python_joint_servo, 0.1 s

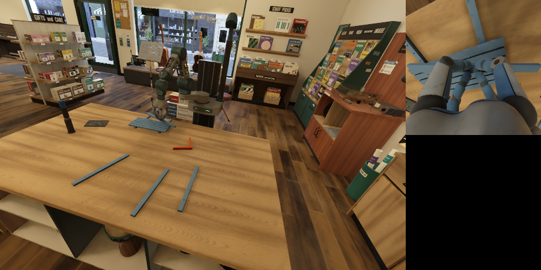R joints 59 -44 16 129 4 35 -44, 434 -240 81, 0 -5 -100, 89 45 -3, 21, tips 0 -19 157, 19 0 158, 0 20 158, -20 0 158. Torso joints 559. Base. Camera 1578 340 695, -84 -16 -51, -24 96 10
arm.servo_j([1.030, -0.764, 0.272, 2.244, 0.062, 0.613, -0.771])
arm.gripper.move(0.021)
arm.move_thumb(0.000, -0.019, 0.157)
arm.move_index(0.019, 0.000, 0.158)
arm.move_middle(0.000, 0.020, 0.158)
arm.move_ring(-0.020, 0.000, 0.158)
torso.move(0.559)
base.move(0.000, 0.000, 0.000)

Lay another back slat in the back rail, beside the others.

arm.servo_j([1.144, -0.772, 0.262, 2.261, 0.067, 0.594, -1.089])
arm.gripper.move(0.006)
arm.move_thumb(0.000, 0.001, 0.145)
arm.move_index(-0.013, 0.000, 0.138)
arm.move_middle(0.000, -0.011, 0.138)
arm.move_ring(0.013, 0.000, 0.137)
